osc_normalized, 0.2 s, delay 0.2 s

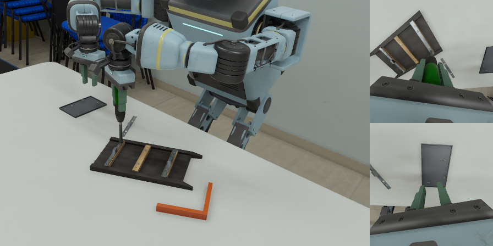R 423 -300 863, 0 0 -100, 27 -96 0, 30. L 539 -17 917, 1 0 -100, -33 -94 0, 31. Base. Camera 1243 747 1461, -70 -51 -50, -62 78 8

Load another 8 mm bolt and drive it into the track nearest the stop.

[0.000, 0.000, 0.000, 0.000, 0.000, 0.000, 0.47, 0.000, 0.000, 0.020, 0.000, 0.000, 0.000, 1.00, 0.000, 0.000, 0.000]
